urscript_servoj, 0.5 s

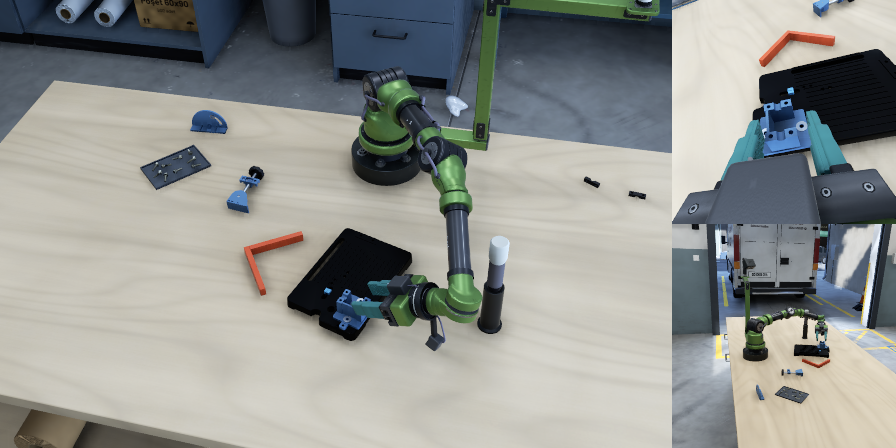R joints -36 79 -39 37 -64 136 72, 492 70 77, -26 -85 -46, -95 31 -3, 50. Camera 1487 334 1287, -68 -22 -70, -26 97 -5
servoj([-0.6332, 1.3844, -0.6758, 0.6389, -1.1123, 2.3679, 1.2582])
rq_move(120)

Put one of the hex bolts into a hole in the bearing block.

servoj([-0.6612, 1.0315, -0.5779, 1.2734, -0.8785, 1.7838, 1.7274])
rq_move(0)
